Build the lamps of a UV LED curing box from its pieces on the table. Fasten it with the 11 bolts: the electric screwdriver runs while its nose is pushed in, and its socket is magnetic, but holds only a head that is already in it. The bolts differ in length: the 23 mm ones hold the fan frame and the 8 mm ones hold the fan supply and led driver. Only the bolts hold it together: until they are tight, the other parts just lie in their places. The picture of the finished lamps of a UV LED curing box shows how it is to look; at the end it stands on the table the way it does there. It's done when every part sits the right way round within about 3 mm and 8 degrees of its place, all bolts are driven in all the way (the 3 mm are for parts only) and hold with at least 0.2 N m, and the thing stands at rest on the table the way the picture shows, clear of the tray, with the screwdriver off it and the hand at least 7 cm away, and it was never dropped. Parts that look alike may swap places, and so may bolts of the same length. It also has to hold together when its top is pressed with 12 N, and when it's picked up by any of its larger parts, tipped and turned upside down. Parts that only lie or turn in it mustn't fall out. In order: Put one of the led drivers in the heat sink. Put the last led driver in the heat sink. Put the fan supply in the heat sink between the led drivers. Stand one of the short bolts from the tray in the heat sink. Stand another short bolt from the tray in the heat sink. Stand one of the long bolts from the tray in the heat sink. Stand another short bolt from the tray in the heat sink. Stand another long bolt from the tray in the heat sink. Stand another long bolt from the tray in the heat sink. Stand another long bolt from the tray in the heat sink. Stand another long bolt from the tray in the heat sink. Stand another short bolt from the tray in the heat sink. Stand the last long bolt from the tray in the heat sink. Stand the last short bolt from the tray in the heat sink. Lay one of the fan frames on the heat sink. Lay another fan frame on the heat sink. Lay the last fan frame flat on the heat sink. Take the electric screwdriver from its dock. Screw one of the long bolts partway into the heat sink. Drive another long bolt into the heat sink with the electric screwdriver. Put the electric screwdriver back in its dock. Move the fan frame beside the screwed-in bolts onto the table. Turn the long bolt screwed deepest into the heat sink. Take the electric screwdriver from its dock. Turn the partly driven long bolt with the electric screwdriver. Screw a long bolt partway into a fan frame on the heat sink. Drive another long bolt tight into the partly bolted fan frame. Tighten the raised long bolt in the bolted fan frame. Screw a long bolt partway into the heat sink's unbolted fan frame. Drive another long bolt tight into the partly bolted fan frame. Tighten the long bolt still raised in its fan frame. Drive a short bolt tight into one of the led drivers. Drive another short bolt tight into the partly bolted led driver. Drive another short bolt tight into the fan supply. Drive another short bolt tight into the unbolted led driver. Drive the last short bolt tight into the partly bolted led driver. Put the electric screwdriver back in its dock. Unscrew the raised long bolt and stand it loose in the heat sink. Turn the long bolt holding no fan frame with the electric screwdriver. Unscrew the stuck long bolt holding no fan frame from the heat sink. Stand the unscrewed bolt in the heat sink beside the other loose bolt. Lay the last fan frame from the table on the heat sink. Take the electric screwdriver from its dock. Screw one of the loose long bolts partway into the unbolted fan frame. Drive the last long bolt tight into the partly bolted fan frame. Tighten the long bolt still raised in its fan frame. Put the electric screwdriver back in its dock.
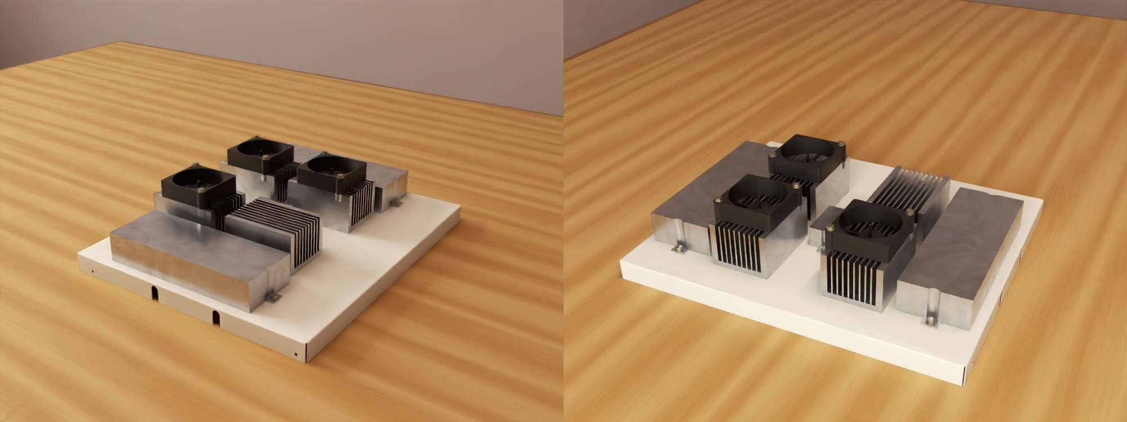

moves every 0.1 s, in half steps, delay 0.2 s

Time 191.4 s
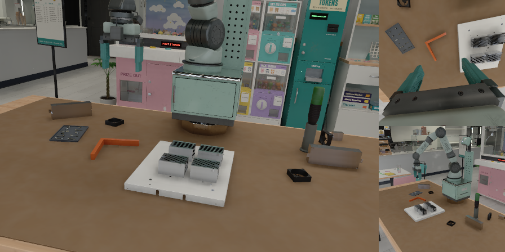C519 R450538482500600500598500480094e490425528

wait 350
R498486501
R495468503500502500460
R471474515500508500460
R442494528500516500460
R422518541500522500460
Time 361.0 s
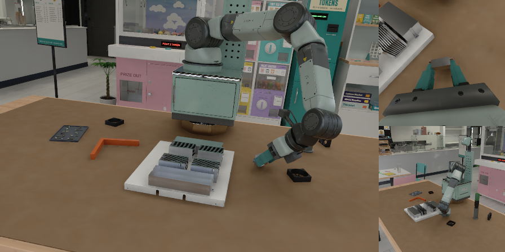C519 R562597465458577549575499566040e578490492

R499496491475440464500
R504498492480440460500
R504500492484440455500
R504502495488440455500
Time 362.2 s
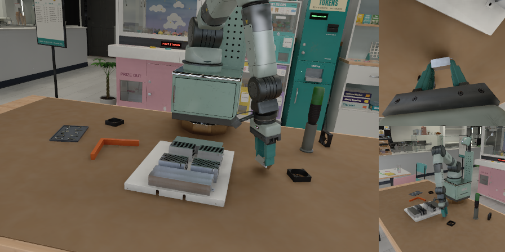C519 R564597464523597512457499590040e519467474

R498502511531442464500
R493504512533444470500
R492508513530452477500
R492514510525462483500
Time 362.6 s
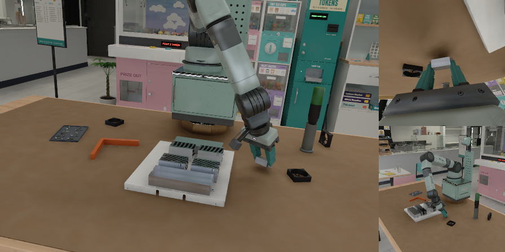C519 R564597466536583543423500564040e501486467

R495512506516476492500
R499506503508490497500
hold
R500500500
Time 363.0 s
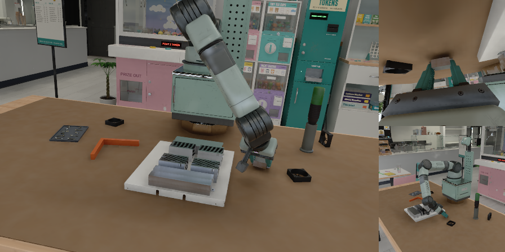C519 R562599468531571563410500544040e502497465

hold
hold
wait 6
R500504500498498501500
R502508499
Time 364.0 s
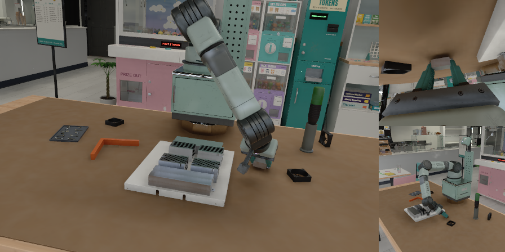C519 R562600468531571564410500544040e502497465

R502510499497500499500
R500510500
R498508501
R500500500
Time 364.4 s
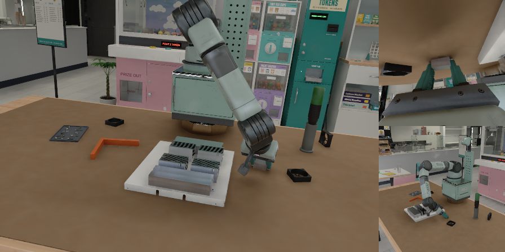C519 R563601468531572563410500544040e502498465

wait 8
R499500503500500500533
hold
hold
hold
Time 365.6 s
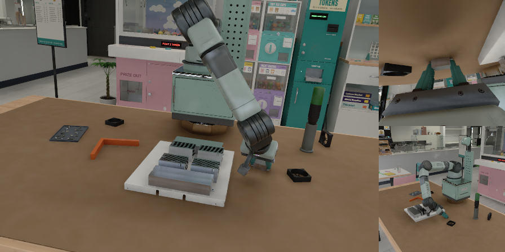C519 R563601468531572563410500544049e502498465

hold
hold
R500500500495500503500
R500504500477500513500
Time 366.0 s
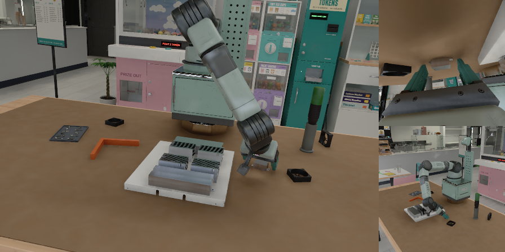C519 R562601468531572563410500544073e502498465

R500508500460500520500
R499508498453500523500
R498506497451500524500
R498506497451500524500
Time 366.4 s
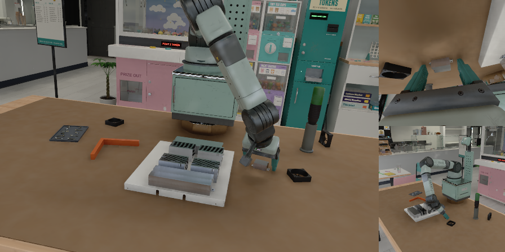C519 R562603468521587544410500544073e510485467

R498506497451500524500
R498504497452500525500
R501500494457500522500
R502498496473500511500
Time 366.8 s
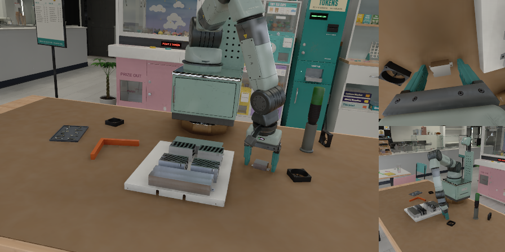C519 R562604467505599512410499544073e535469475

R499498498491500504500
hold
hold
hold
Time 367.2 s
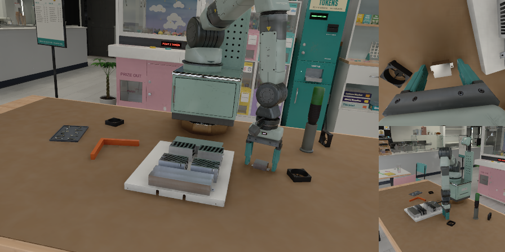C519 R562604467500600500410500544073e549466482

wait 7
R501500502
R501498502502500499460
R501498502502500499460
R500500500500500500460
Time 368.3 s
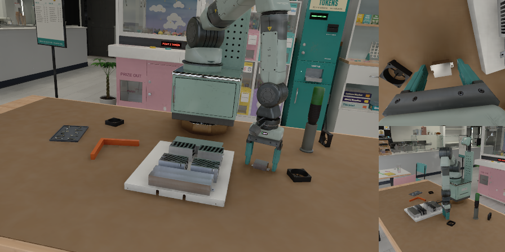C519 R562604467500600500410500544070e548466482

R500500500500500500460
R500500500500500500460
hold
hold
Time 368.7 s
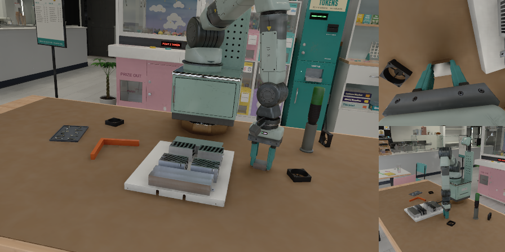C519 R562604467500600500410500544041e548466482

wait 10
R500496500
R500482500
R493464497500498500500
R474450486500496500500
R450444473500492500500
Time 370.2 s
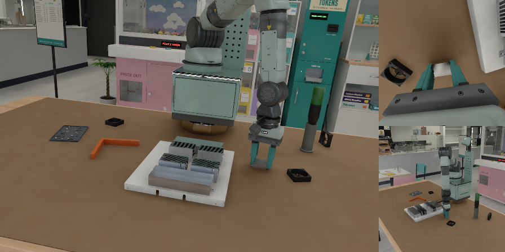C519 R562601467500600500410500544041e546463483

R427448465500490500500
R412454460500488500500
R405460461500488500500
R401464466501488502500
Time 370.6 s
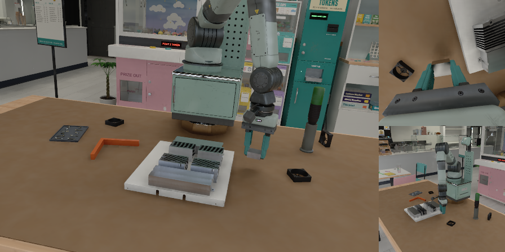C519 R551590462500600500408500539041e530454483

R402472473501488502500
R394478476500486500500
R391486482500486500500
R394496487500488500500
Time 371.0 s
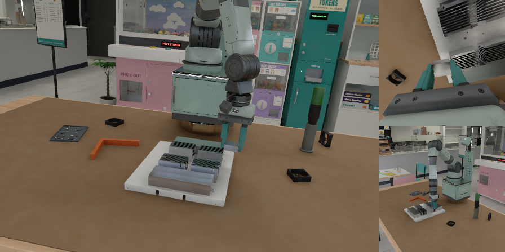C519 R531584455499600501405499530041e509451484

R413514497500490500500
R432528500500492500500
R465536502
R489536502
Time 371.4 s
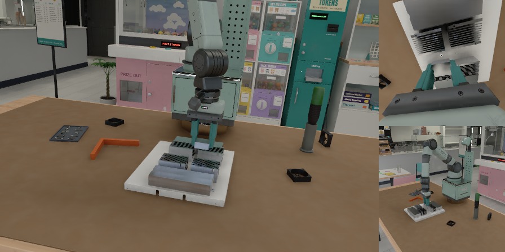C519 R510584453500600501402500522041e495453485

R501524502
R501512502
R500506500
R498506501
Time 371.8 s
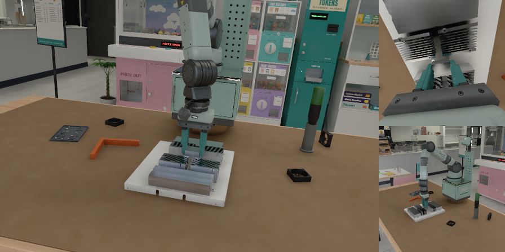C519 R508591453500600501402499521041e495457482

R500506500
hold
hold
R500500500
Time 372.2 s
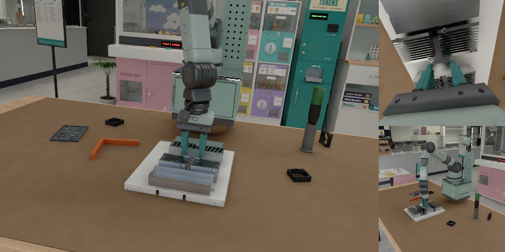C519 R508592454500600501402499521041e496458482

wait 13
R500504500
R502508499
R502510499
R502510499
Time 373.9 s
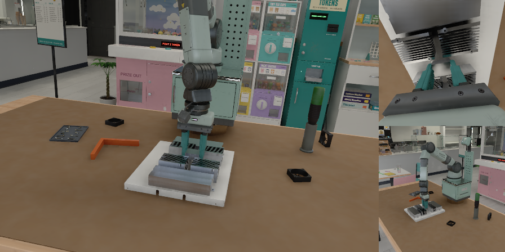C519 R508593454500600501402499521041e496458481

R500510500
R500510500
R500510500
R502508499
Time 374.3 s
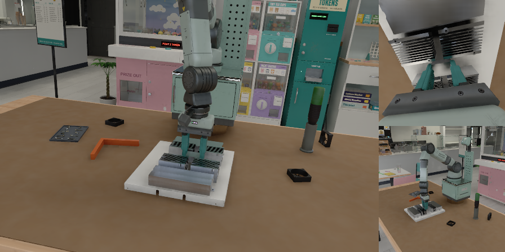C519 R508595453500600501402499521041e496460480

R500508500
R500508500
R500510500
R500510500
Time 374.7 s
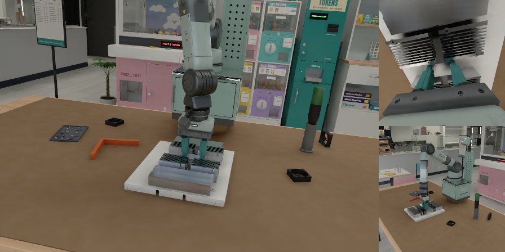C519 R508597453500600501402499521041e497461479

R500510500
R500510500
R500510500
R500500500
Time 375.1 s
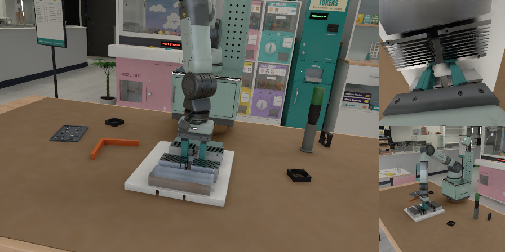C519 R508599453500600501402500521040e498463478

hold
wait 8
R500500500500500500514
R501500502500500500508
hold
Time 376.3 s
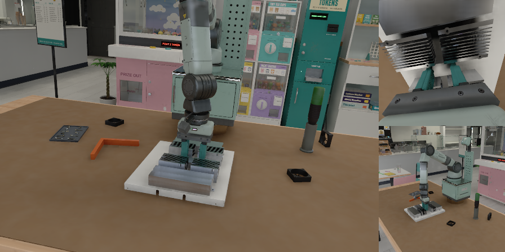C519 R508599453500600501402500521041e498463478

R500500500
hold
hold
hold
hold
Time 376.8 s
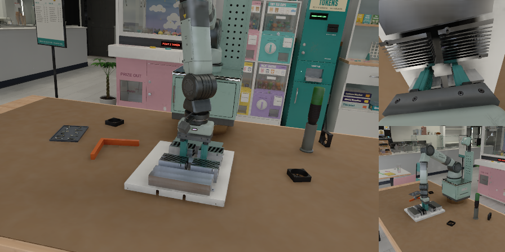C519 R508599453500600501402500521049e498463477

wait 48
R500496500
R500480500
R497460502
R481446511500506500500
R458440524502514499463
R433454536503524498500
